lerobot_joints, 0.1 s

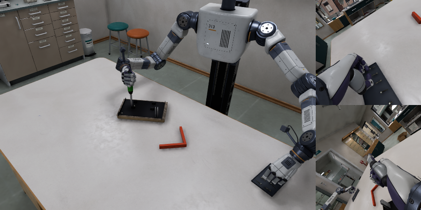R joints 6 31 13 98 111 -60 21, 531 -260 248, 3 100 2, 100 -3 4, 0, tips 54 100 78, 23 34 62, 6 31 67, -11 34 72, -28 43 76. L joints 49 49 -45 49 98 -60 -41, 633 440 38, -10 -22 -97, -91 41 0, 1, tips 17 -35 107, 19 -58 108, 7 -43 74, -10 -40 66, -21 -39 59. Torso joints 681. Base. Camera 1403 373 856, -69 -41 -59, -51 86 0
{"right_j1.pos": 5.7, "right_j2.pos": 30.7, "right_j3.pos": 13.1, "right_j4.pos": 98.3, "right_j5.pos": 110.8, "right_j6.pos": -59.7, "right_j7.pos": 20.6, "right_grip.pos": 0, "right_thumb_x.pos": 54.1, "right_thumb_y.pos": 100.4, "right_thumb_z.pos": 77.8, "right_index_x.pos": 22.5, "right_index_y.pos": 33.8, "right_index_z.pos": 62.0, "right_middle_x.pos": 5.6, "right_middle_y.pos": 30.6, "right_middle_z.pos": 66.5, "right_ring_x.pos": -10.6, "right_ring_y.pos": 33.8, "right_ring_z.pos": 72.0, "right_little_x.pos": -28.4, "right_little_y.pos": 43.1, "right_little_z.pos": 75.6, "left_j1.pos": 49.0, "left_j2.pos": 49.0, "left_j3.pos": -44.6, "left_j4.pos": 48.6, "left_j5.pos": 97.8, "left_j6.pos": -59.8, "left_j7.pos": -40.7, "left_grip.pos": 1, "left_thumb_x.pos": 17.5, "left_thumb_y.pos": -34.9, "left_thumb_z.pos": 106.6, "left_index_x.pos": 18.5, "left_index_y.pos": -58.5, "left_index_z.pos": 108.0, "left_middle_x.pos": 6.6, "left_middle_y.pos": -43.2, "left_middle_z.pos": 74.4, "left_ring_x.pos": -9.7, "left_ring_y.pos": -40.0, "left_ring_z.pos": 65.8, "left_little_x.pos": -21.1, "left_little_y.pos": -38.9, "left_little_z.pos": 59.3, "t1.pos": 680.5, "forward.pos": 0.0, "left.pos": 0.0, "turn_left.pos": 0.0}

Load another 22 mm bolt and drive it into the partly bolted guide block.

{"right_j1.pos": 5.7, "right_j2.pos": 30.1, "right_j3.pos": 13.1, "right_j4.pos": 97.6, "right_j5.pos": 111.2, "right_j6.pos": -59.9, "right_j7.pos": 20.2, "right_grip.pos": 0, "right_thumb_x.pos": 54.1, "right_thumb_y.pos": 100.4, "right_thumb_z.pos": 77.8, "right_index_x.pos": 22.4, "right_index_y.pos": 35.3, "right_index_z.pos": 61.0, "right_middle_x.pos": 5.5, "right_middle_y.pos": 32.8, "right_middle_z.pos": 62.6, "right_ring_x.pos": -10.9, "right_ring_y.pos": 35.3, "right_ring_z.pos": 69.6, "right_little_x.pos": -28.5, "right_little_y.pos": 43.4, "right_little_z.pos": 74.7, "left_j1.pos": 49.1, "left_j2.pos": 48.8, "left_j3.pos": -44.7, "left_j4.pos": 48.4, "left_j5.pos": 97.7, "left_j6.pos": -59.9, "left_j7.pos": -40.6, "left_grip.pos": 1, "left_thumb_x.pos": 17.5, "left_thumb_y.pos": -34.8, "left_thumb_z.pos": 106.6, "left_index_x.pos": 18.9, "left_index_y.pos": -58.6, "left_index_z.pos": 108.4, "left_middle_x.pos": 6.5, "left_middle_y.pos": -43.5, "left_middle_z.pos": 73.9, "left_ring_x.pos": -9.7, "left_ring_y.pos": -40.1, "left_ring_z.pos": 65.9, "left_little_x.pos": -20.9, "left_little_y.pos": -39.3, "left_little_z.pos": 59.2, "t1.pos": 680.2, "forward.pos": 0.0, "left.pos": -0.2, "turn_left.pos": 0.0}
